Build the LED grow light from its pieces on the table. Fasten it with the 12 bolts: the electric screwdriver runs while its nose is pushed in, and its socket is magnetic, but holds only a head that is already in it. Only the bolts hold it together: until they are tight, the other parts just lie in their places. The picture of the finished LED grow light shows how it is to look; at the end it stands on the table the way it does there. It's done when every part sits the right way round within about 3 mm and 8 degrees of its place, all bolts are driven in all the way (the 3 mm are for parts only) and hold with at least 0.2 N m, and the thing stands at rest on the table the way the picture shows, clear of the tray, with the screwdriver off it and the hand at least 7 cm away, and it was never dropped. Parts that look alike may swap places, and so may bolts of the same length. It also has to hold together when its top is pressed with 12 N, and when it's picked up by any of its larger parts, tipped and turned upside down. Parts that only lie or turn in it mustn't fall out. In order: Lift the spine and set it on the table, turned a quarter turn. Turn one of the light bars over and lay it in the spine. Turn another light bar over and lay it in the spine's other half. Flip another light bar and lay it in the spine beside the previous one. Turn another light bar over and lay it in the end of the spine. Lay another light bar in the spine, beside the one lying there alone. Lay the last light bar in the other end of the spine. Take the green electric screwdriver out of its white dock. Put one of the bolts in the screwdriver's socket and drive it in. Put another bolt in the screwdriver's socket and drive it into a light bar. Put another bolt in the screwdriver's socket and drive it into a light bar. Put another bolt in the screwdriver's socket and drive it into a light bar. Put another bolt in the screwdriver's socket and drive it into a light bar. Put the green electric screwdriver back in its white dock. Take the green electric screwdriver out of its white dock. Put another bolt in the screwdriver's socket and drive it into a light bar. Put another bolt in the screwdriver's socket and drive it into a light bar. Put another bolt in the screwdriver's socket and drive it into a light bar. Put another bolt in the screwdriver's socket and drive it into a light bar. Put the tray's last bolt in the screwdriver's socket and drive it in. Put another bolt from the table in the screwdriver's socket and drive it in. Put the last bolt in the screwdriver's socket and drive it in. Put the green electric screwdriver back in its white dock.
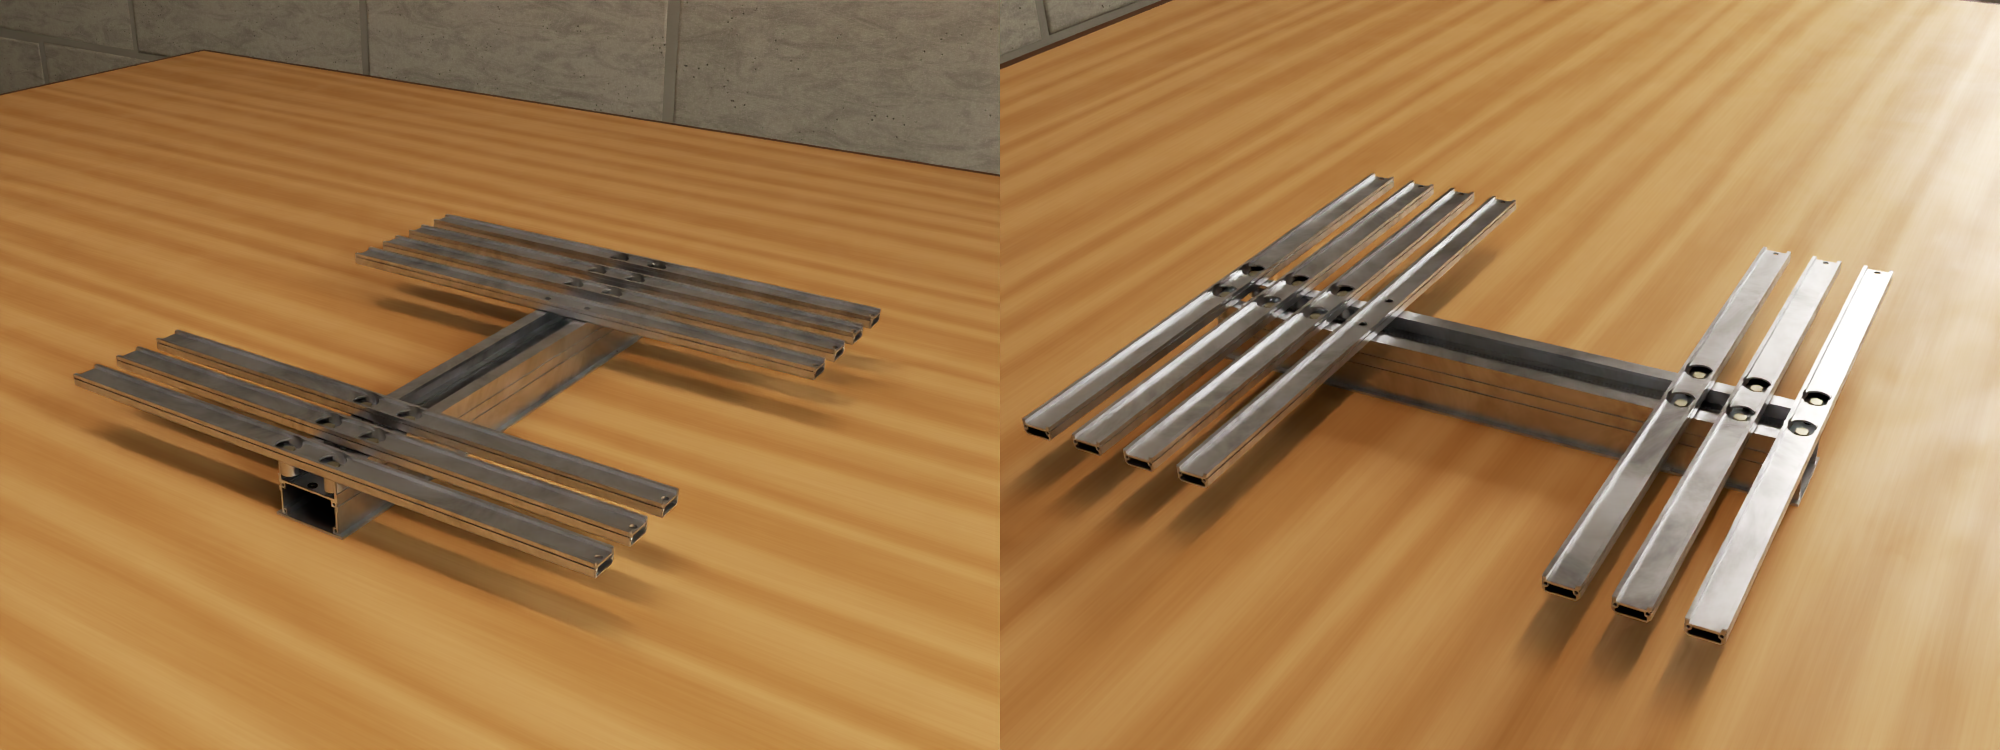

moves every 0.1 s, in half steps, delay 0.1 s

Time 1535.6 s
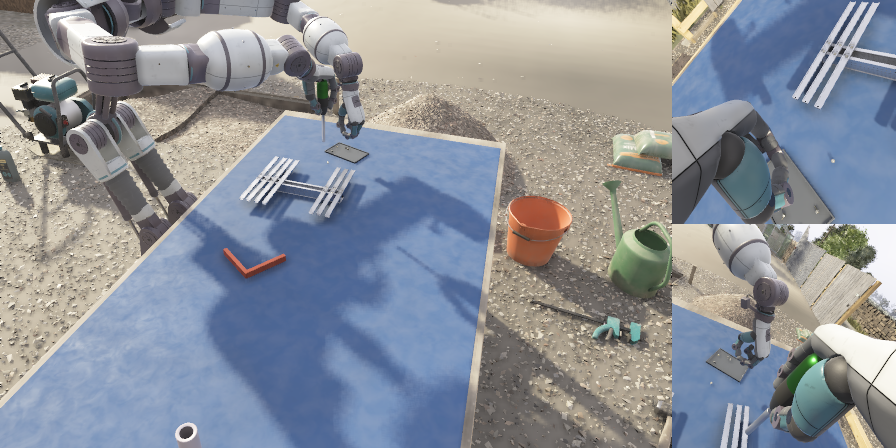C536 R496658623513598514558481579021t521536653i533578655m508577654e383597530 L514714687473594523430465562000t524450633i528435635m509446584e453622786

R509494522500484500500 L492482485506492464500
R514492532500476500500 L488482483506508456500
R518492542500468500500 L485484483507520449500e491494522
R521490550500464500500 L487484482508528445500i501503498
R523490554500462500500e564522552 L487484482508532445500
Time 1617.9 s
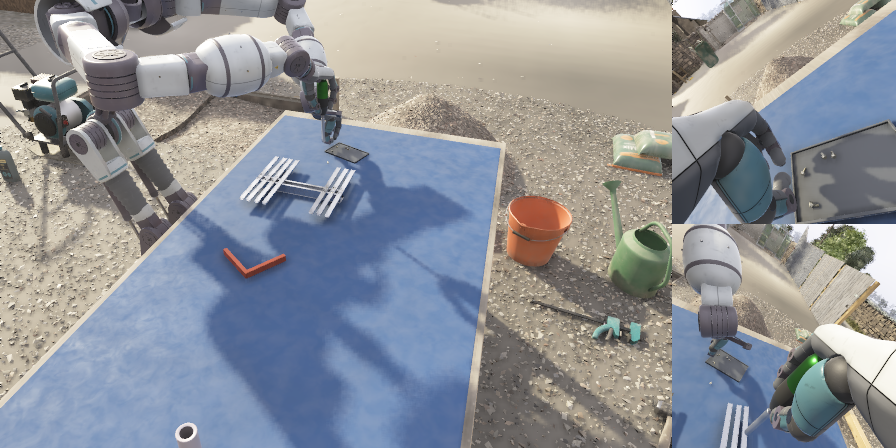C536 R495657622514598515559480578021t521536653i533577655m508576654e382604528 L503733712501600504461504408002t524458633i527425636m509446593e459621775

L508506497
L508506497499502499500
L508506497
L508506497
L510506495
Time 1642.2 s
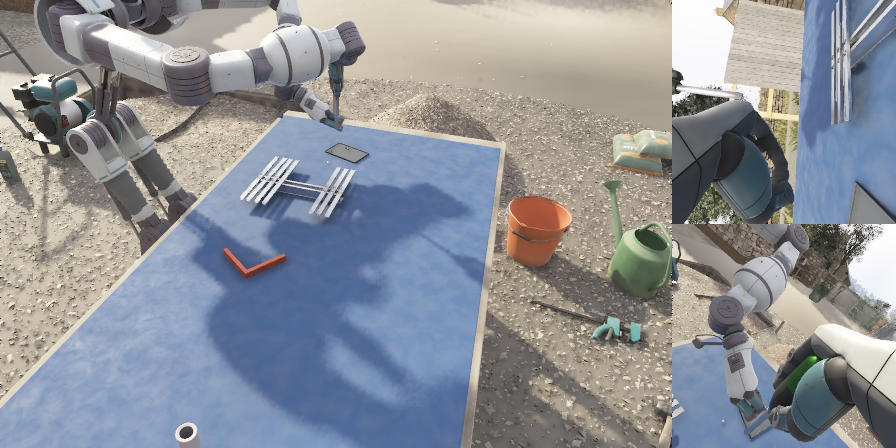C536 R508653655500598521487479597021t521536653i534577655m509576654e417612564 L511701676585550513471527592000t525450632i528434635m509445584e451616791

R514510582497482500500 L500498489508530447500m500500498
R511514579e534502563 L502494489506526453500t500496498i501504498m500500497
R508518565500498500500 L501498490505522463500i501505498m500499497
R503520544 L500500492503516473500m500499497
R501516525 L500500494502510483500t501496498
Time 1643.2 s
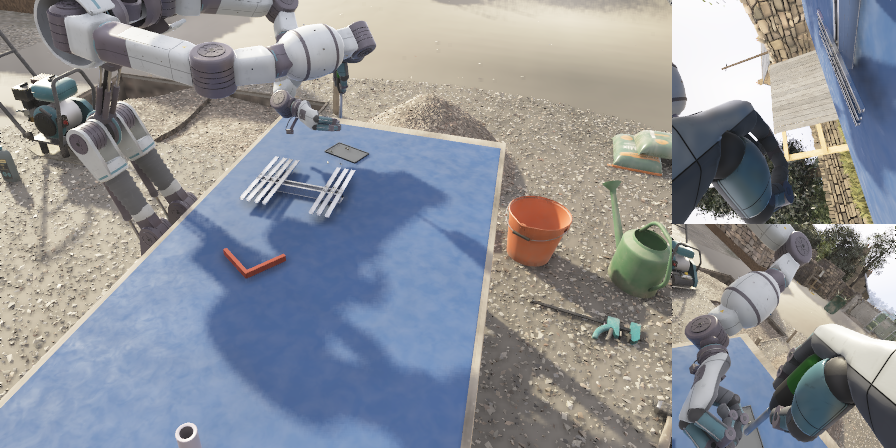C536 R510660673498598520481480596021t521536653i534577655m509576654e425616580 L511699673598518496499528596000t524449632i528436635m509444579e449625792

hold
hold
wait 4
Le490514510
Le479530522
Le473540526
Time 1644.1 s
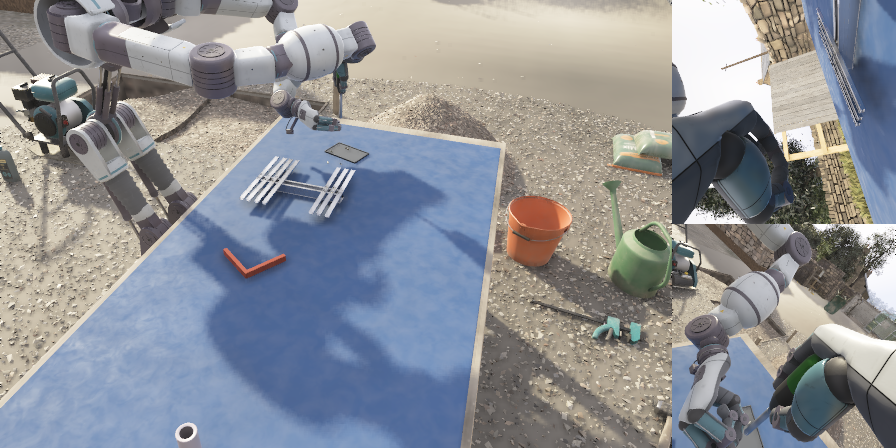C536 R510660673498598520481480596021t521536653i534577655m509576654e425616580 L511699673598518497498528596000t524449632i528436635m509444579e447628794

Le473540526
Le472540523
Le472540521
Le472538521
Le472538518
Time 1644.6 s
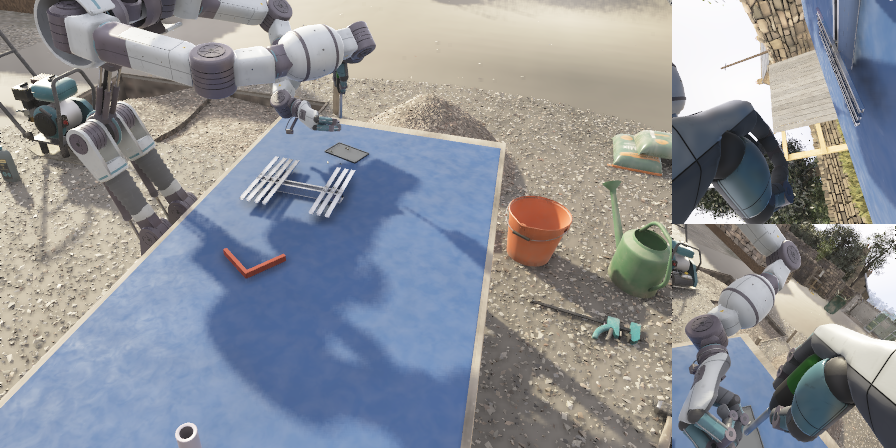C536 R510660673499598520481480596021t521536653i534577655m509576654e425616580 L511699673598518497498527596000t524449632i528436635m509444579e441638800

Le471540516
R500496500 Le472538515
Le472538512
Le472538512
Le471536511
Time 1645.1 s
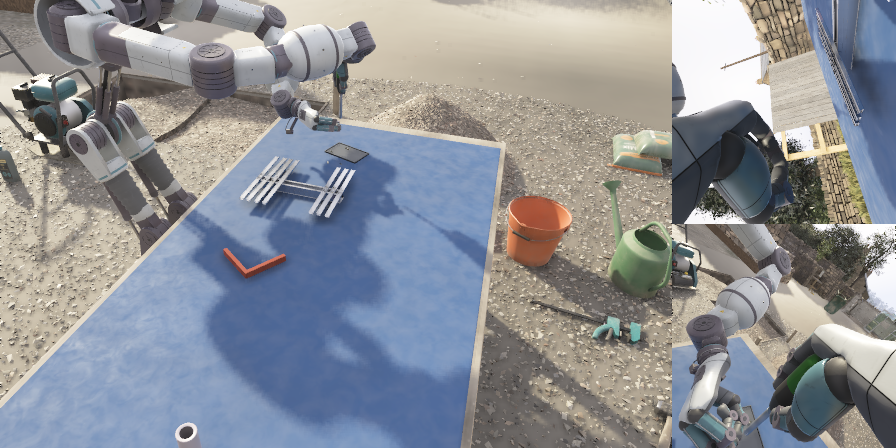C536 R510660673499598520481480596021t521536653i534577655m509576654e425616580 L511699673598518497498528596000t524449632i528436635m509444579e434648803

Le472538509
Le471538508
Le472536507
hold
hold
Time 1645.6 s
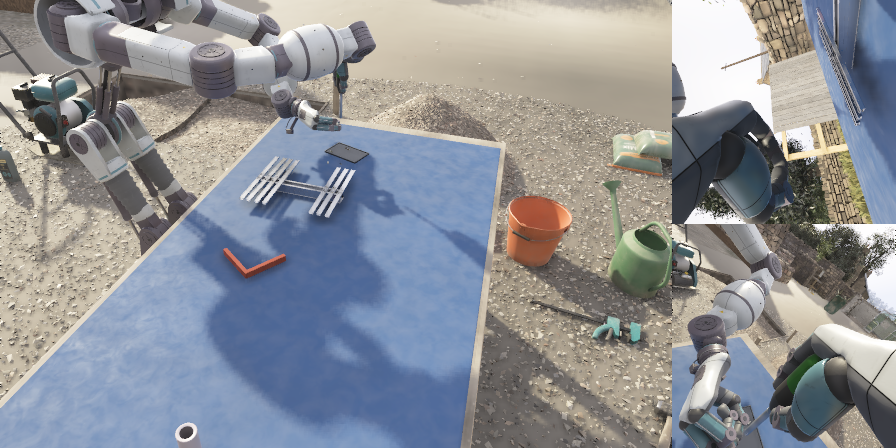C536 R510660673498598520481480596021t521536653i534577655m509576654e425616580 L511699673598518497498528596000t524449632i528436635m509444579e427656805

L500500500
hold
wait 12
R500496497 Lt501492496i501507496m500500501
R501488493 Lt503486492i503513491m500500502
R502480483e498484490 Lt503481489i504518488m500500501
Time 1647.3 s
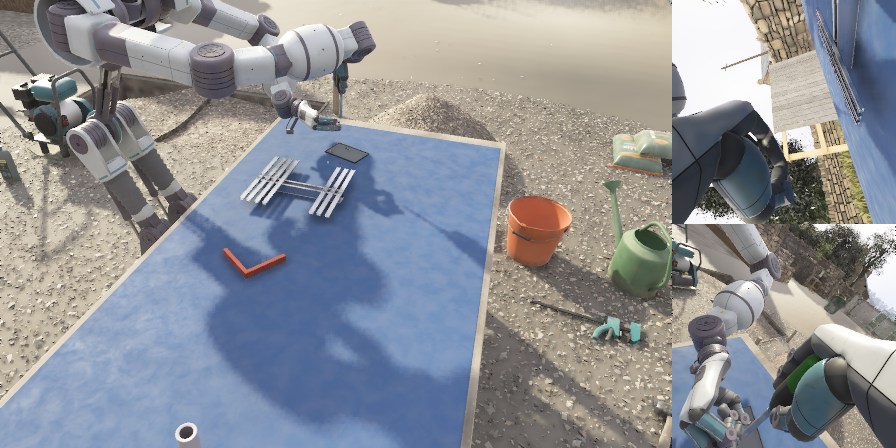C536 R510659672498598520481480596021t521536653i534577655m509576654e425616580 L511699673598518496498528596000t524448632i528436634m509444580e427656805

R501472470500504500500 Lt503481489
R497470456500510500500 L499500501t503483490i503516490m500500499
R491472442500516500500 L500500506499498504500t502489494i502510494m500501500
R487478432500524500500e458486425 L500504511495494511500t502490495i502509495m500501501
R479490426500532500500t504527491 L504506523492490520500t500496497i500503497m500501505
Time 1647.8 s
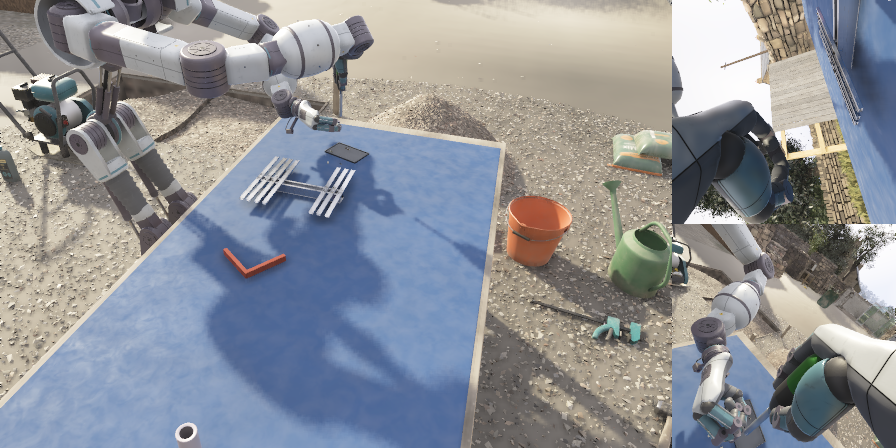C536 R509653659501598520495480598021t521536653i534577655m509576654e420612568 L512700675597523498495530595000t525448633i531437635m509445581e427656806

R474498426500538500500 L505510532490486529500t499504500i498496500m500500507
R471506426501540501500e429492406 L509514546486480539500t499508501i497492501m499499509
R471506426501540501500t504528491 L512518552482476546500m499500508
R471504426500540500500 L514516558480474550500i498496501
R468512426500540500500e423484422 L513520559480474550500i499498500
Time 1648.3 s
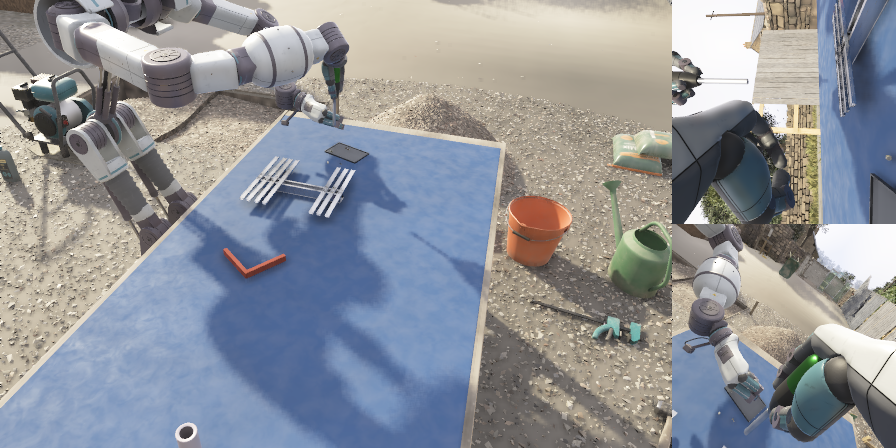C536 R502655640508598518529481594021t521536653i534577655m509576654e402610545 L514706688582557509465536587000t524455633i527428636m508446592e426650810

R471510426501540499500 L515518560480474550500
R471508429501538499500 L515520560482474551500
R475506438500534500500e436476451 L516518562482474551500
R480504451500528500500 L516520562482474551500
R486502465500520500500 L518520563480474550500
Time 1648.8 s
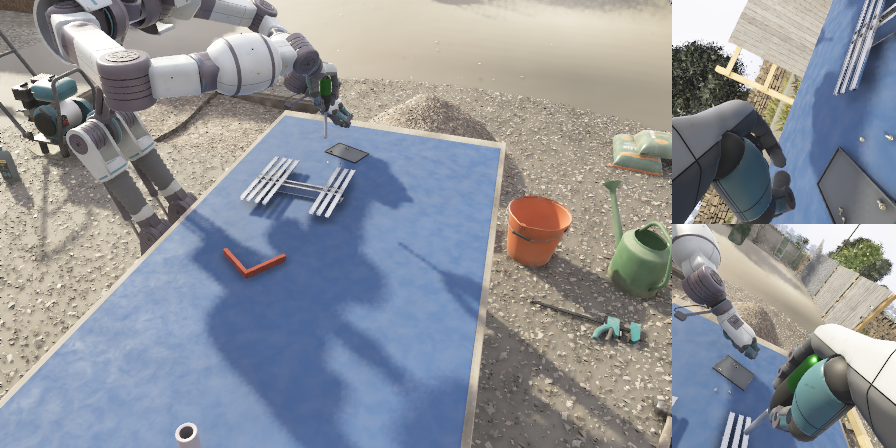C536 R497657625513598516554480582021t521536653i534577655m509576654e385604531 L516711702551585512436528572000t524455634i527428635m508446592e425640815

R491504478500514500500 L517524563479474552500
R497500489 L519522562480474550500e506462511
R498498496e497492497 L519520559483476547500
L513520551486480541500
L510512539487484532500
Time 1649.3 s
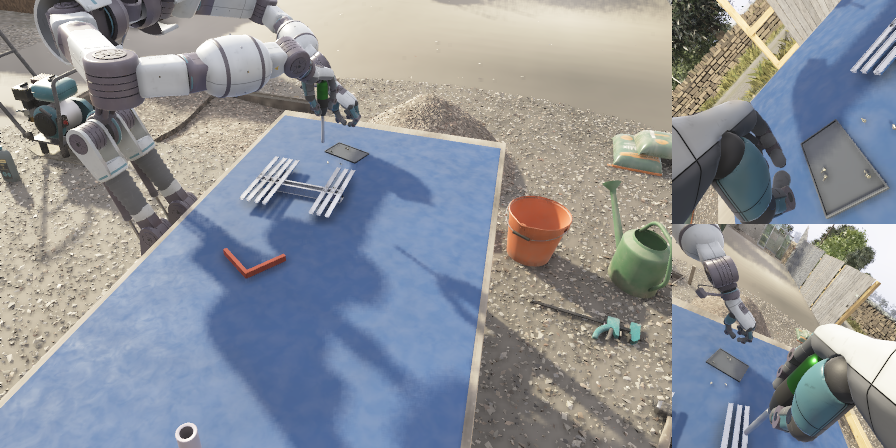C536 R496657622514598515559480578021t521536653i534577655m509576654e382603529 L519718717508600503415505552000t524455634i527428635m508446592e426632818

L505510527491490522500
L502506516495494511500
hold
L501500501
hold
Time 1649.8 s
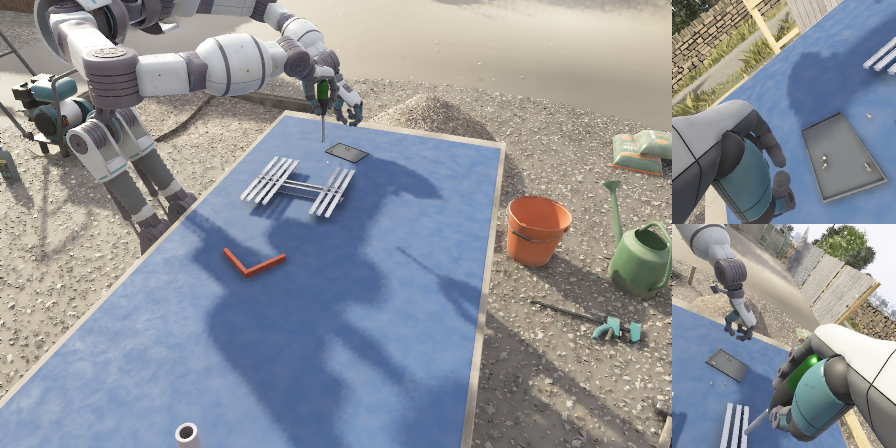C536 R496657622514598515559480578021t521536653i534577655m509576654e382603529 L519719720501600500413501549000t524455634i527428635m508446592e426631818

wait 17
Rt503527491
hold
hold
hold
Rt504528491
hold
hold
hold
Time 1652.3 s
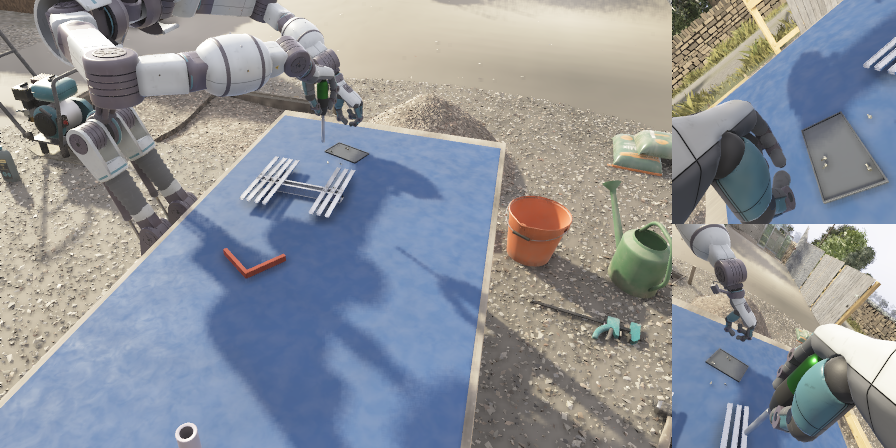C536 R496657622514598515559480578021t521536653i534577655m509576654e382603529 L519719720501600500413501549000t524455634i527428635m508446592e426631818

hold
hold
hold
Rt504527491
hold
hold
hold
Rt504528491
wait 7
Rt504527491
hold
L500504497501496501500t500503500i499497500
Rt504528491 L500510492501494501500
L499522483500486500500i500498500
L499532477499476499500
L498542470499466499500
L499544469500456497500
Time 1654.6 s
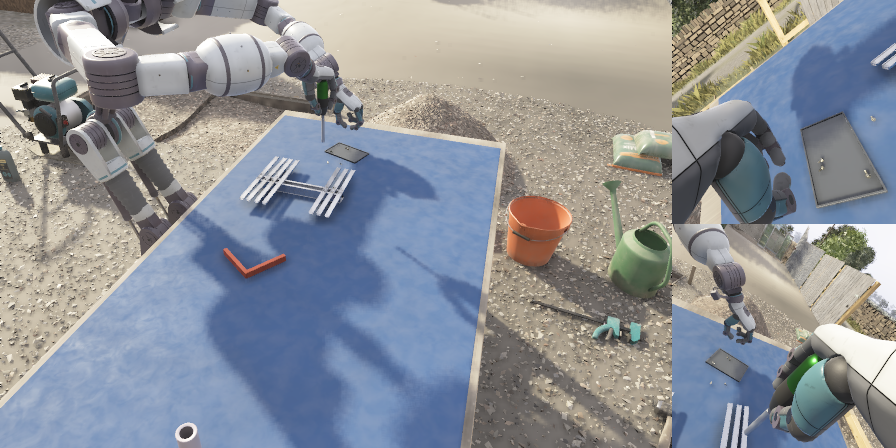C536 R496658622514598515559480578021t521536653i534577655m509576654e382603529 L519724716500600499407500537002t524458634i527425636m508446592e428637814

L498540470501452496500
L498532476501454496500e519542463
L498520484501466496500
L498512490501478496500
L498506496501488499500
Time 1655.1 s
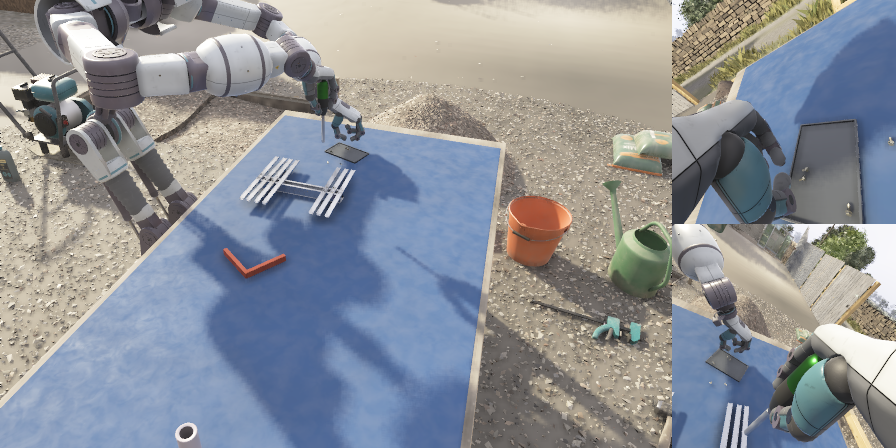C536 R496657622514598515559480578021t521536653i534577655m509576654e382603528 L519732710503600499400503502002t524458634i527425636m508446592e432646807

hold
L500500500
hold
hold
hold
Rt504527491
hold
hold
hold
Rt504528491
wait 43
L500502497
L500504494
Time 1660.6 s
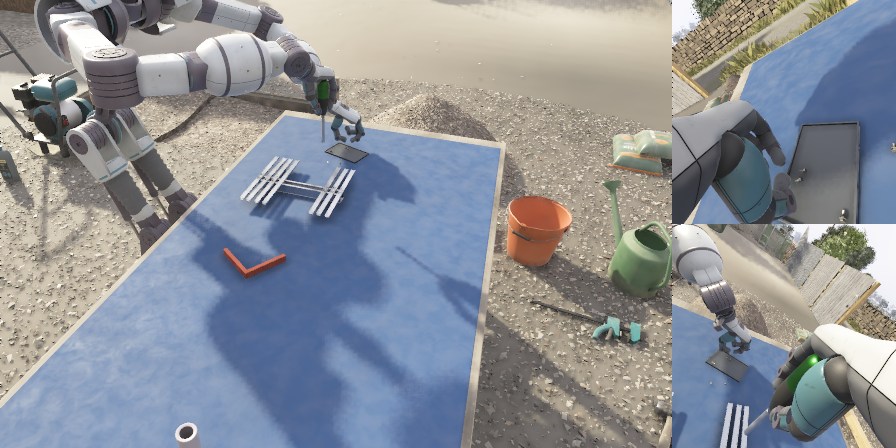C536 R496657622514598515559480578021t521536653i534577655m509576654e382603529 L519733710503600500400503499002t524458634i527425636m508446592e432647806

L500506492
L500508489
L500508489
L500508489
L500508492
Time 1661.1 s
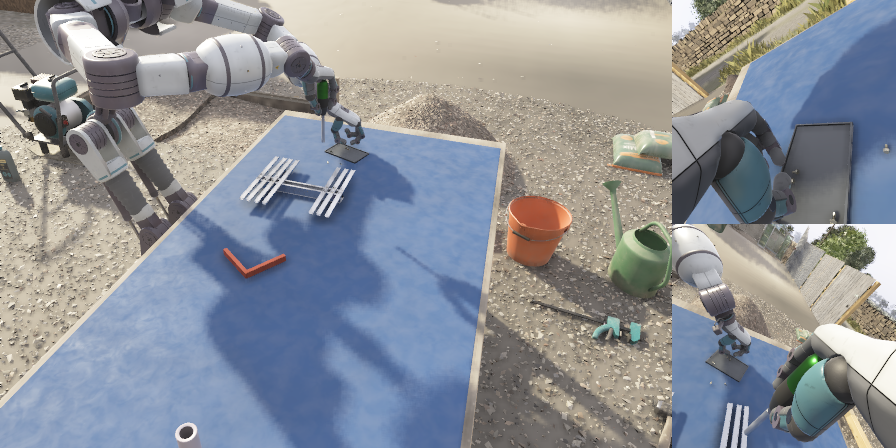C536 R496657622514598515559480578021t521536653i534577655m509576654e382603529 L519735707503600500400503499002t524458634i527425636m508446592e433649804

L500508492
L500506492
L501506490500502497500
L501508490
L498510493
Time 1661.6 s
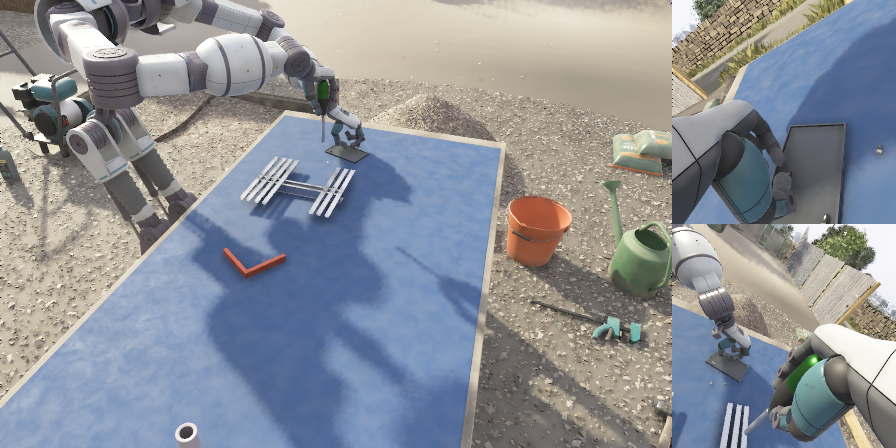C536 R496657622514598515559480578021t521536653i534577655m509576654e382603529 L519737705504600500400504500002t524458634i527425636m508446592e434651802

L500510497
L500508500
L500506500
L500504500
L500504500
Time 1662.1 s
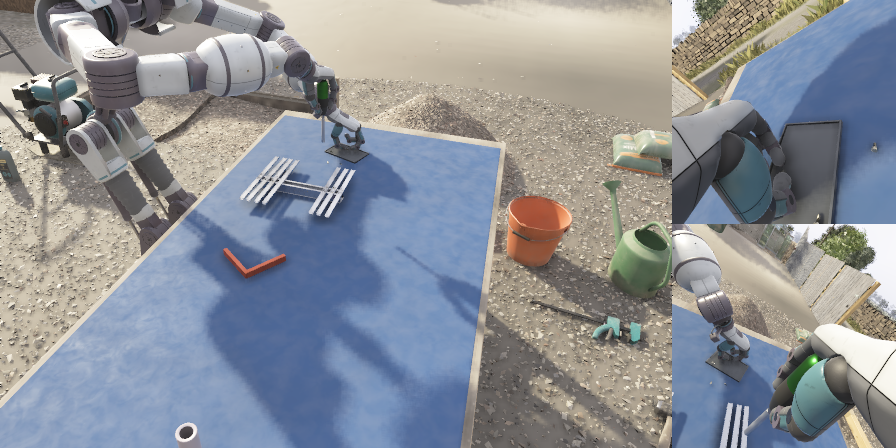C536 R496657622514598515559480578021t521536653i534577655m509576654e382603529 L519739705504600500400504500002t524458634i527425636m508446592e434652801

L500504500
hold
L500504500
L500506500t500501500
L500500500
Lt501501500
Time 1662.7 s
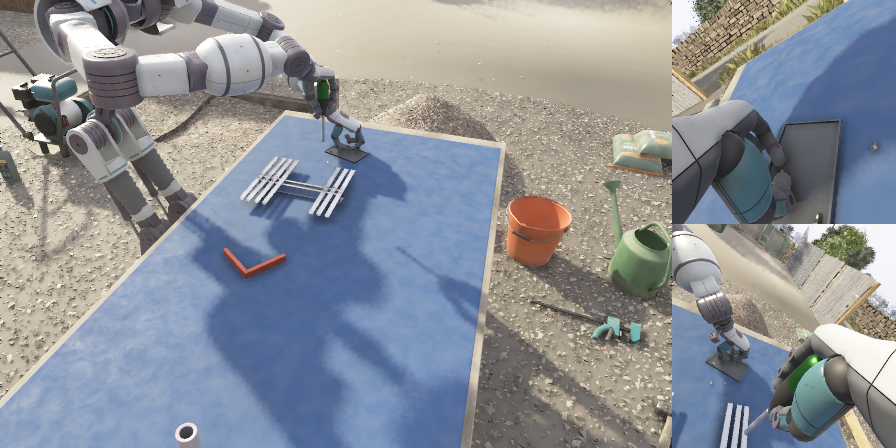C536 R495658622514598515559480578021t521536653i534577655m509576654e382603529 L519739705504600500400504500003t524459633i527425635m508446592e434652801

hold
Li499499500
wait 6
Lt499500500
L500502500
Lt499496500i500504500
Lt500495500
Li500505500
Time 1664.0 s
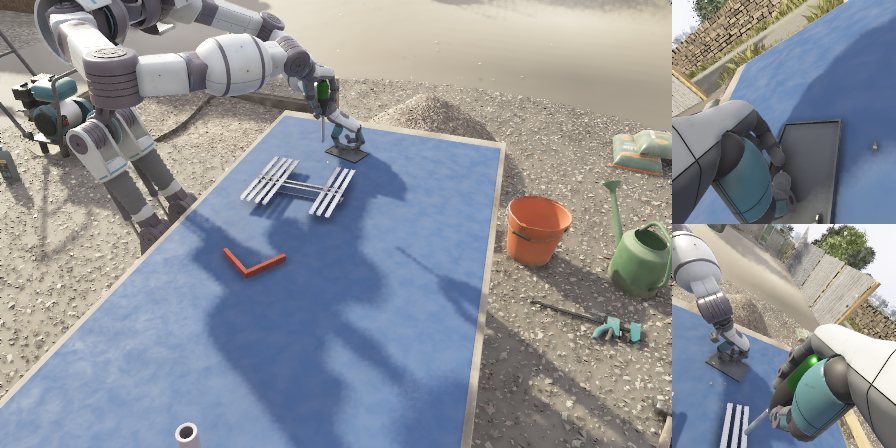C536 R496657622514598515559480578021t521536653i534577655m509576654e382603529 L519739705504600500400504500000t524456633i527427635m508446592e434652801

Lt500497500i500505500
Lt500497500
Lt500497500i500504500
Lt500501500i500501500
Lt500500499m500500499
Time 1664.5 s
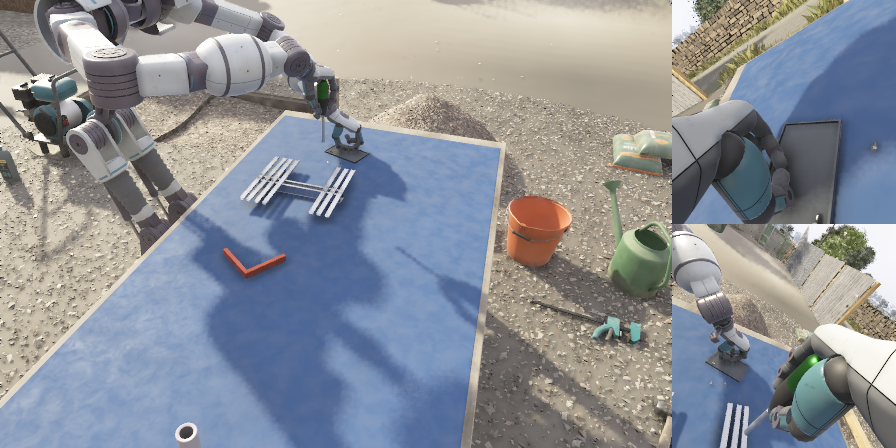C536 R496657622514598515559480578021t521536653i534577655m509576654e382603529 L519739705504600500400504500000t524453633i527432635m508446592e434652801

Li500501499m500500497
Lt500498499m501500496
Li500501500m501500496
Lm500500497
Lt501499500
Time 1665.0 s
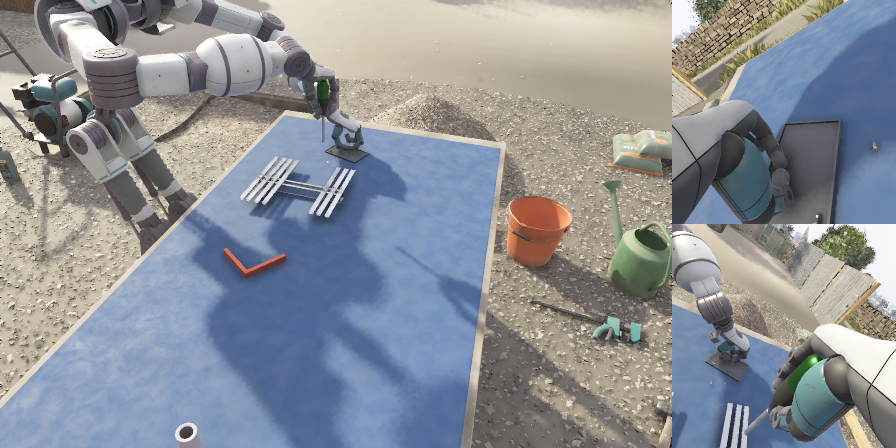C536 R496657622514598515559480578021t521536653i534577655m509576654e382603529 L519739705504600500400504500000t524453632i527432635m509445587e434652801

Lm500500499
Lm500500499
hold
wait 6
Ri497484494 Lt500499500
hold
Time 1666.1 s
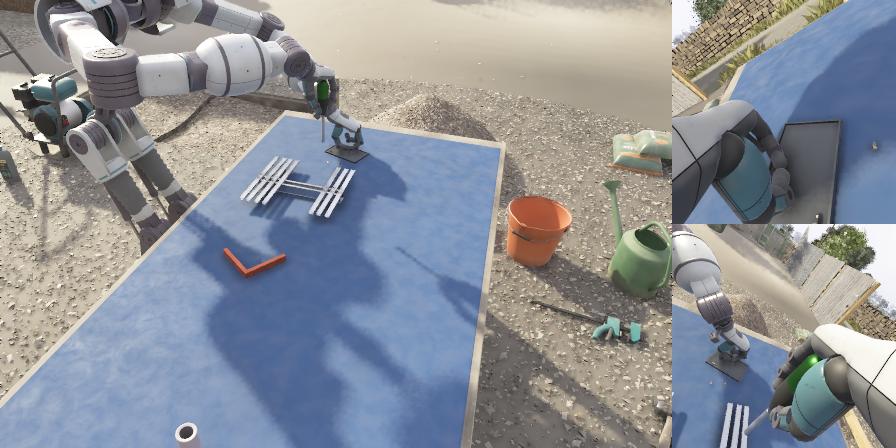C536 R496657622514598515559480578021t521536653i534577655m509576654e382603529 L519739705504600500400504500000t524453633i527432635m509445586e434652801

Rm500490495
hold
Ri497483494
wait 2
Rt504529490
Li500502499
Lt500498499i500503499m500500499
L500500500m500500497
L500496500m500500497
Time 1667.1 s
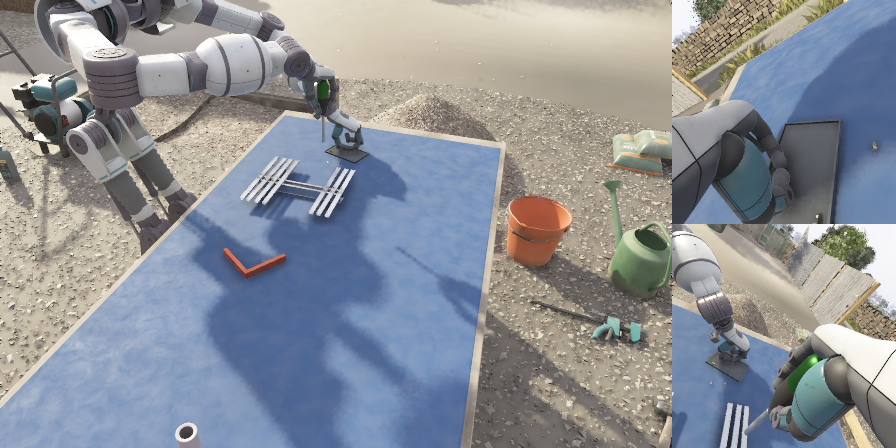C536 R496657622514598515559480578021t521536653i534577655m509577654e382603529 L519739705504600500400504500000t524453633i527432635m509445585e434652801

L500492500m500500497
L499488499500492500500
L498486496500480500500i501503498m500499498
L497490489500466500500
L497496486501452501500
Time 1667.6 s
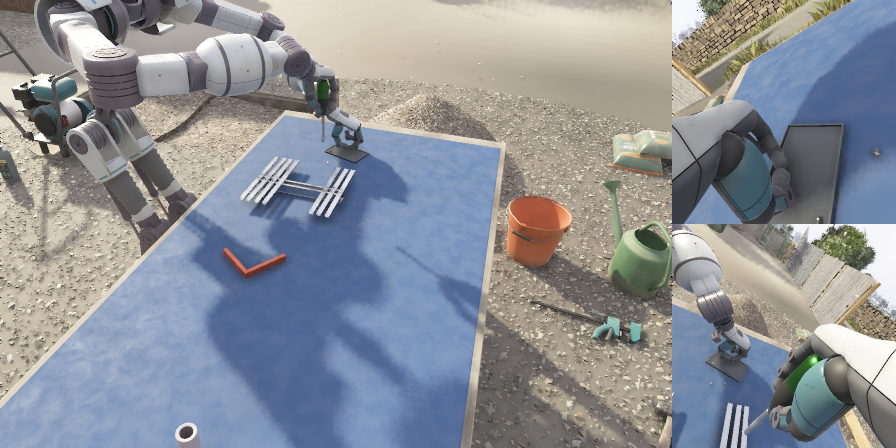C536 R496657622514598515559480578021t521536653i534577655m509577654e382603529 L519737704504600500400504491000t524453633i528433635m509445581e434654799

L497500480501440501500e525536438
L497502480501436501500
L497500480503438500500
L494502483503442500500
L497504486503454500500e518526440
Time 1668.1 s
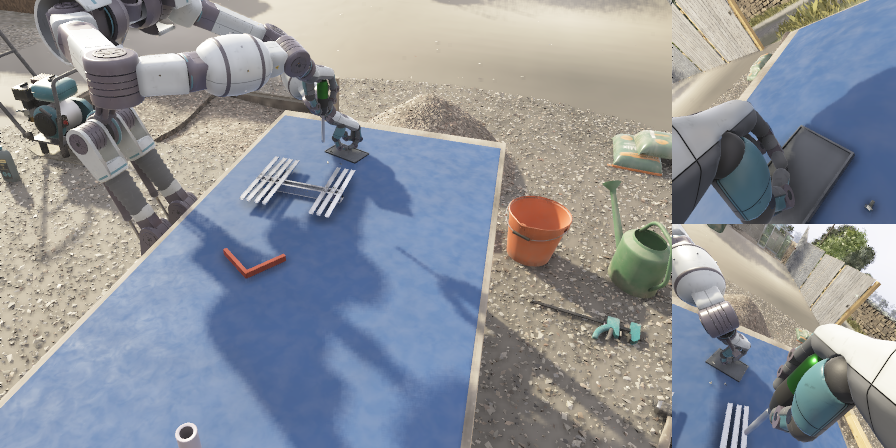C536 R496657622514598515559480578021t521536653i534577655m509577654e382603529 L518737700503600501417503444000t524453633i528433635m509444581e439663783

L498506490503470500500
L500506494503484500500
L500510500
L500508500
hold
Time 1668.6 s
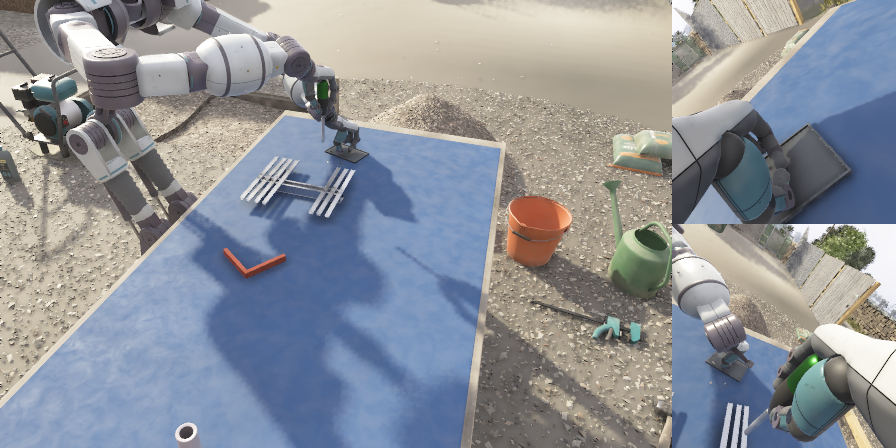C536 R496657622514598515559480578021t521536653i534577655m509577654e382603529 L518739699503600502430504429000t524453633i528433635m509444581e441666777

L499502499
hold
hold
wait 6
Lt500499500i500501500
Lt500501500i500499500
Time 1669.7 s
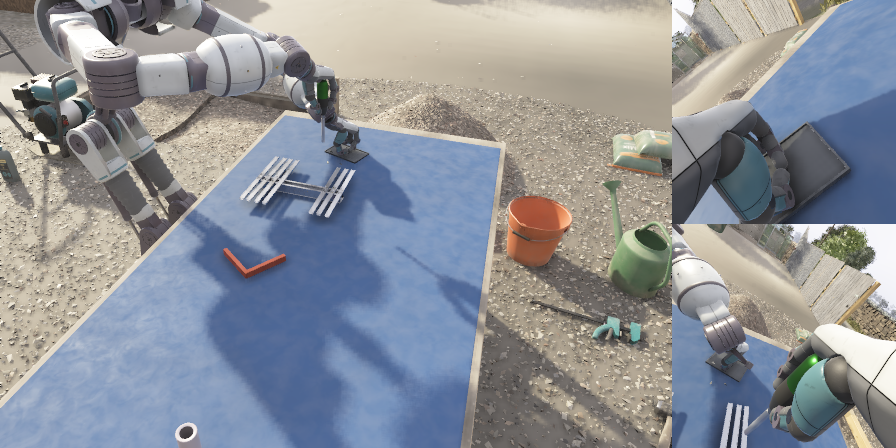C536 R496657622514598515559480578021t521536653i534577655m509577654e382603529 L517739699503600503429504429000t524453633i528433635m509444581e441666777

hold
Lt500501500i500499500
Lt500503500i499496500m500501502
Lt500504500i499495500m500501506
Lt500503500m500500507
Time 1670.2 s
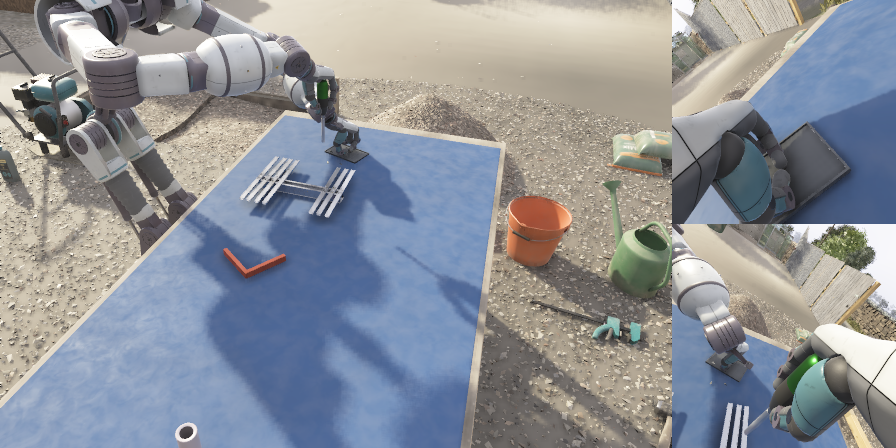C536 R496657622514598515559480578021t521536653i534577655m509577654e382603529 L517739699503600503429504429000t524456633i527428635m509445583e441666777

Lm500500507
Li500499500m500500506
hold
hold
L500498500m500500501
L500494500
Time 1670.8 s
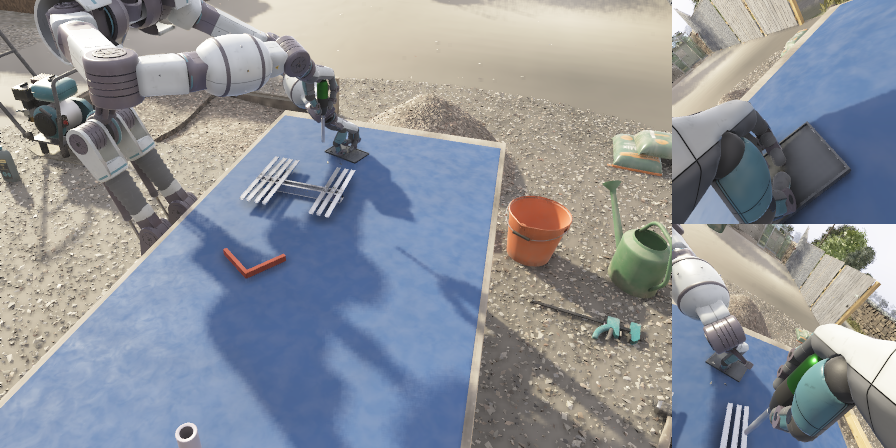C536 R496657622514598515559480578021t521536653i534577655m509577654e382603529 L517739699503600503429504429001t524458633i527426635m509446592e441666777

L500490500
L500486500
L500484500500502500500
L500482500500510503500
L500484500500518506500
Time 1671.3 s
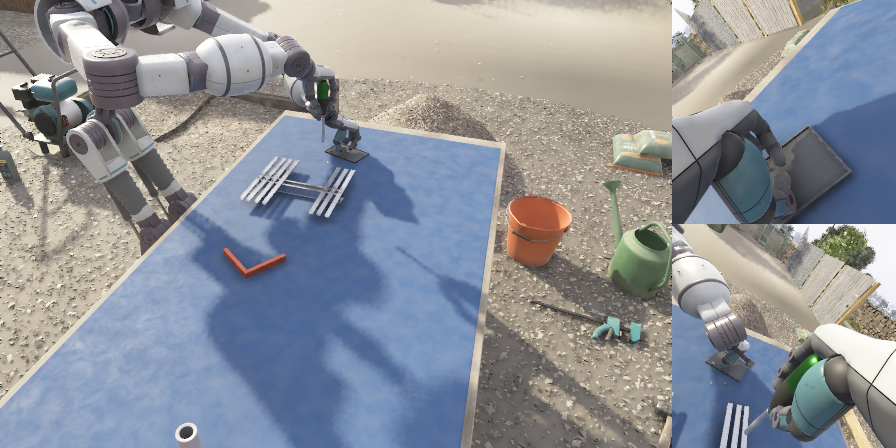C536 R496657622514598515559480578021t521536653i534577655m509577654e382603529 L518736698502600503428503431001t524458633i527426635m509446593e441665778

L503486500500530508500t501499500i500501500
L504492498500542511500t501497499i500503499m500500499e501470531
L504494498499552516500t501494497i501506497m500501496
L503496497499556518500t501492497i501507497
L506498497499558518500t499502501i499498501m500500499
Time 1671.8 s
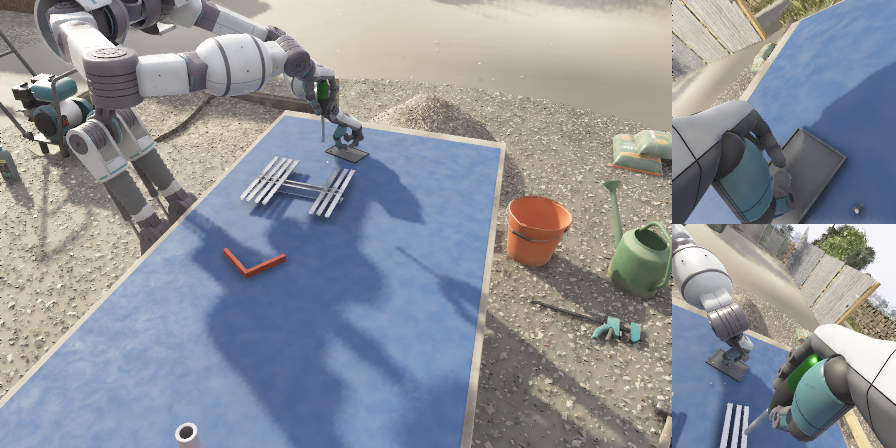C536 R496657622514598515559480578021t521536653i534577655m509577654e382603529 L518733698492600505408494462000t525452630i528432633m509446589e441658785

L506500497499560518500t499504503i499496503m500500503e501468528
L506500497498560517500
L504500496498560517500m500499503
L504500496499560518500
L505498494499560518500
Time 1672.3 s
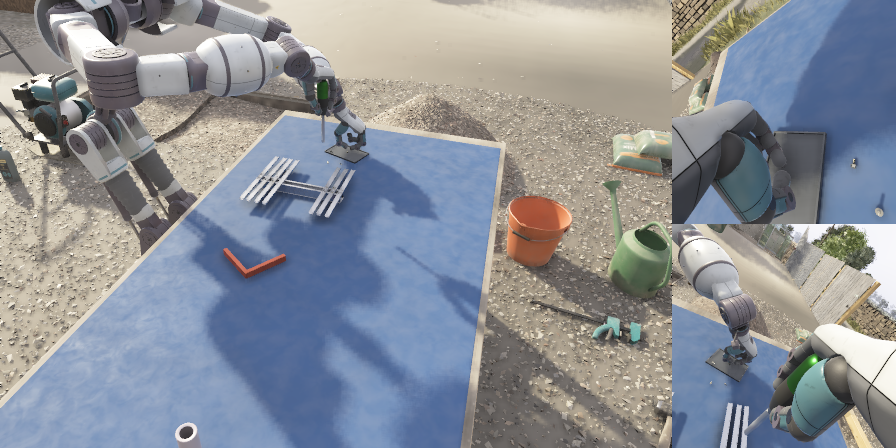C536 R496657622514598515559480578021t521536653i534577655m509577654e382603529 L518734697482598512402481508000t524456633i527428636m509446593e442652790

L505500494498560520500e513476498
L505500494496560519500
L505498494498560517500
L503500494496560516500
L501500496493560513500
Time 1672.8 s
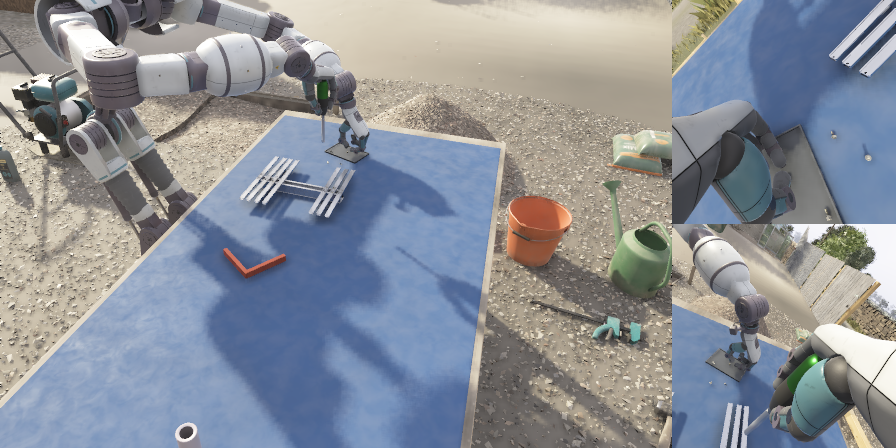C536 R496657622514598515559480578021t521536653i534577655m509577654e382603529 L519733696476594524427466559000t524456633i527428636m509445593e446648787

L501500496490560510500
L500498497489560506500
L500498497486560503500
L499500499483560503500e503504491
L499500499482560502500
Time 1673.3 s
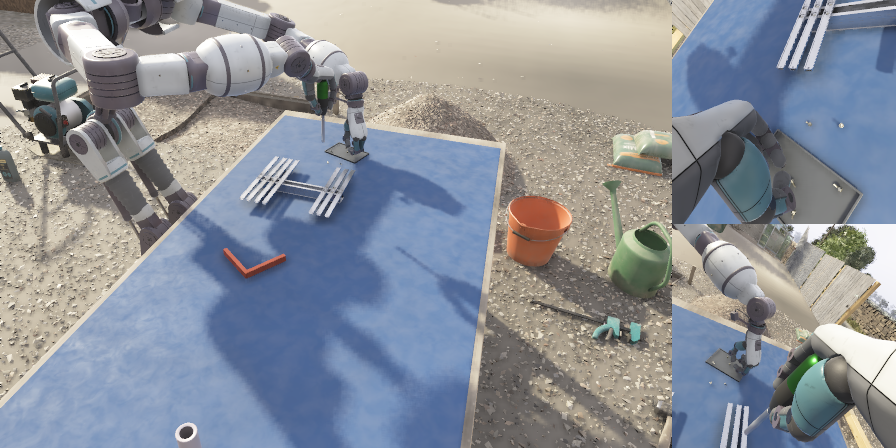C536 R496657622514598515559480578021t521536653i534577655m509577654e382603529 L520733695484595526464470589000t524456633i527428636m509445593e446649785

L501500499482560502500
L501500499482560502500
L501500499483560503500
L503500500483560503500
L501500499483560503500
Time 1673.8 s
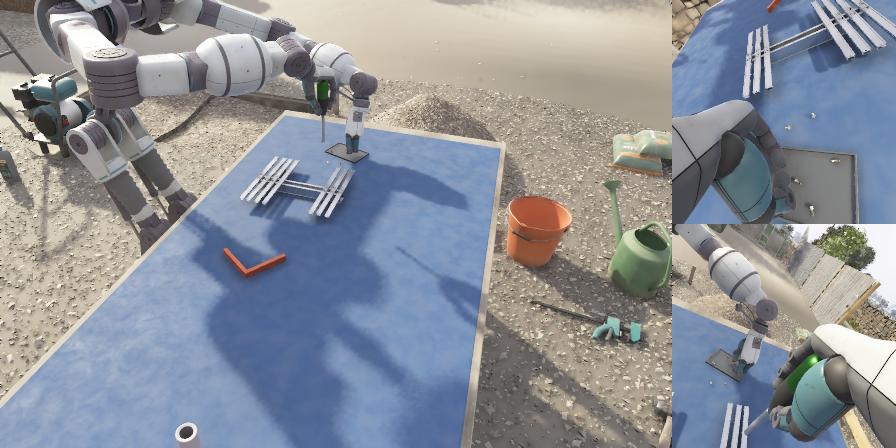C536 R496657622514598515559480578021t521536653i534577655m509577654e382603529 L520733695494599516516485598000t524456633i527428636m509445593e448652779

L501500501483560501500e518504457
L500498500484558502500
L503498500484556502500
L501500499487552502500
L501502499490544502500
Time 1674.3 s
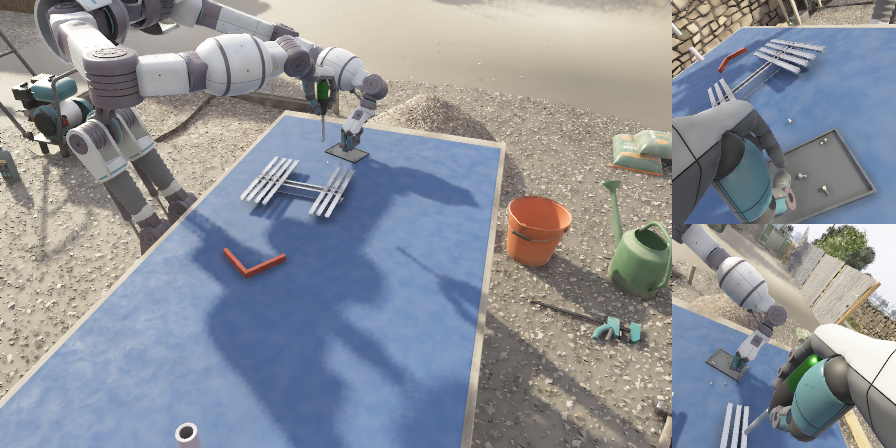C536 R496657622514598515559480578021t521536653i534577655m509577654e382603529 L521733694497600501565501576000t524456633i527428636m509445593e452654767

L501500499494532500500
L501500501497520500500
L501498501500510500500
hold
L499500501
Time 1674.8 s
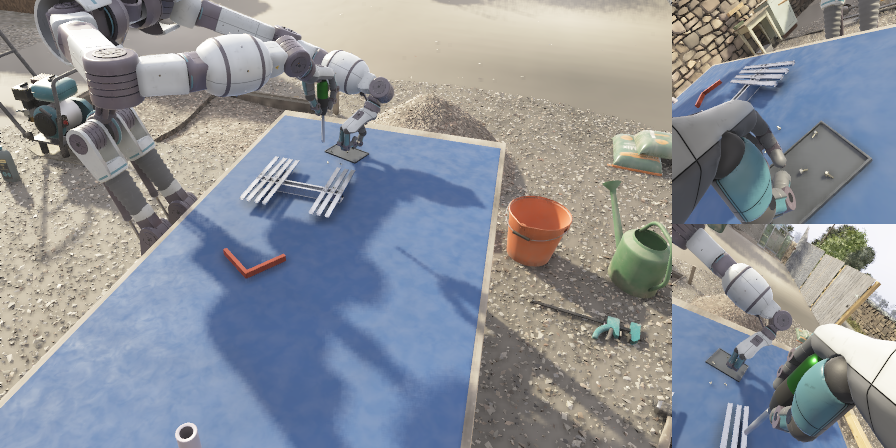C536 R496657622514598515559480578021t521536653i534577655m509577654e382603529 L521733694497600498577504564000t524456633i527428636m509445593e454654762

L499502501500500500500
hold
hold
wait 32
Rm499490496
hold
